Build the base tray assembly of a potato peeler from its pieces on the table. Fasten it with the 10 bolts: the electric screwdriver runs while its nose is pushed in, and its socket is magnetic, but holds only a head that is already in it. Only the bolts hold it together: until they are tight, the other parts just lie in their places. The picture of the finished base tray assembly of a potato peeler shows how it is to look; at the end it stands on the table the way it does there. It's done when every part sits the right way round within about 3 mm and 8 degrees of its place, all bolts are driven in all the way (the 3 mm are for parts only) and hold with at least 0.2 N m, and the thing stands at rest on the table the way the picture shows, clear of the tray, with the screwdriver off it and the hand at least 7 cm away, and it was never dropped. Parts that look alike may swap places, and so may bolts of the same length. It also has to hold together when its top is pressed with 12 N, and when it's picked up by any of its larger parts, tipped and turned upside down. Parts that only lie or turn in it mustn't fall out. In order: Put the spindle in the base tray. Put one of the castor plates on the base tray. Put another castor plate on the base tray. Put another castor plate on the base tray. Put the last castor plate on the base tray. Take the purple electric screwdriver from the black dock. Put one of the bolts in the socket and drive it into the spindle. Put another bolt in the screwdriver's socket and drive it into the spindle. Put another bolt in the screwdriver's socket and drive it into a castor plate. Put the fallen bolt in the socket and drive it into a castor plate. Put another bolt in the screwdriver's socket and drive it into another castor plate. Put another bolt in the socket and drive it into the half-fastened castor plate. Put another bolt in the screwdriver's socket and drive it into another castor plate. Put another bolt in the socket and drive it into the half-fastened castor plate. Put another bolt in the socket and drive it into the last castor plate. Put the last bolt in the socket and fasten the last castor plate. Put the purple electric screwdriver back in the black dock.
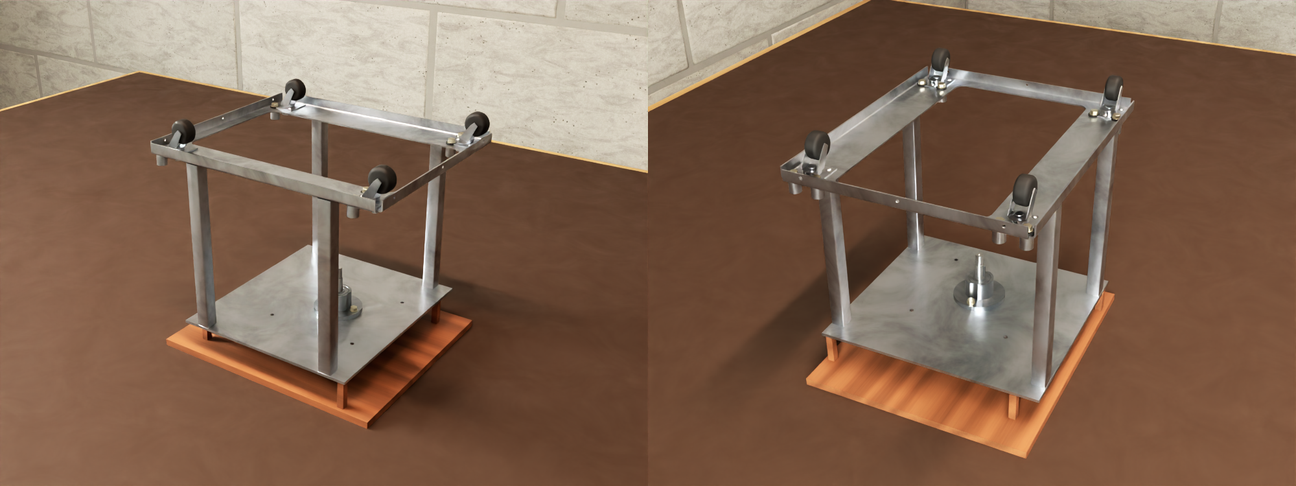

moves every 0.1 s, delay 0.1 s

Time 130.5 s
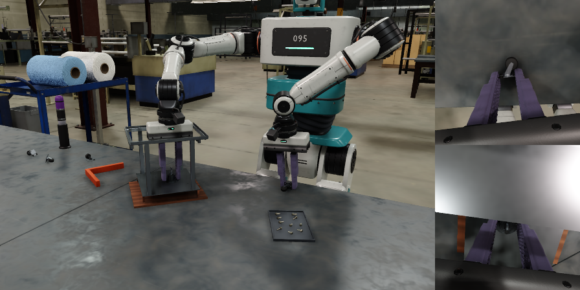C517 R470606512499600500405499469032e473514583 L561614515513599509410508544025e612503499

R500477500 L500485500
R500467499 L499479501500501501500
R500461499 L495477501500505504500
R500459500 L491477501501509507500
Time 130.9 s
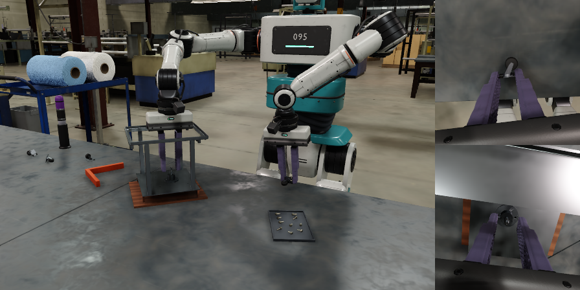C517 R470596512499600500405499469032e472508584 L561608515513599509411507544025e613498499

R500459500 L486478501501513511500
R499459500 L482476502501516515500
R500459500 L479472502501520518500
R502459500500501499503 L476467502501523521500
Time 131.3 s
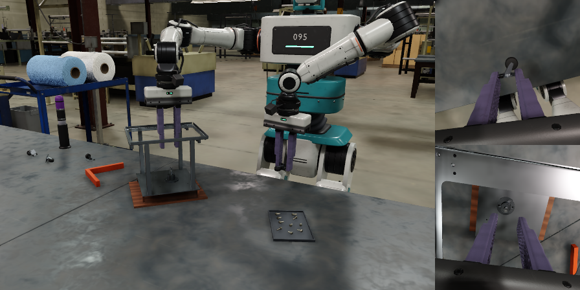C517 R469578512499600500405499469032e471499586 L555597516498600509421493560025e621493497

R507460502500503496500 L475465503499524522500
R515461505500505492496 L475466503497523522500
R526466508499509486500 L475465503495523522500
R537471511498514480493e491494520 L474464504493522523500
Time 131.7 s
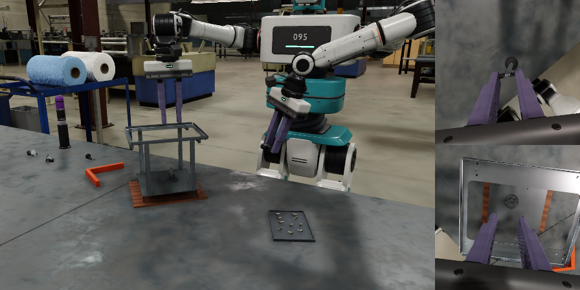C517 R473560513505600499404505474033e471492589 L544582517469594512453474584025e633491495

R544472513498516476500 L474464504492521523500
R547471513499517474500 L475464503490520523500
R547471512501516473500 L477467502489518522500
R545472513502515473500 L479471502489516520500
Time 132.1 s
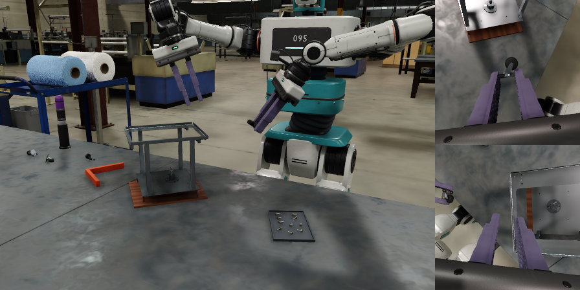C517 R491547518537593492407536495026e466491599 L533566518443581515493477597025e643494495

R539476511502513476500 L483474502491513517500
R531482510502510480500 L487479502492510514500
R525493505502506486500 L491485501494507510500
R521505501501503493500 L493489501497505507500
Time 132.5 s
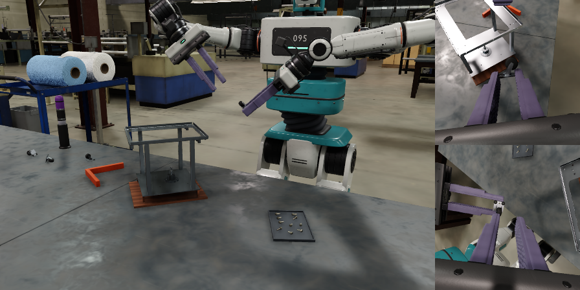C517 R509536524566574483428568515026e461496610 L525554519426565517519495598025e648498494

R516509499501502497500 L495493501498503505500
R509508498 L497495501499502503500
R505506499 L499497501499501502500
R503504499 L499499500
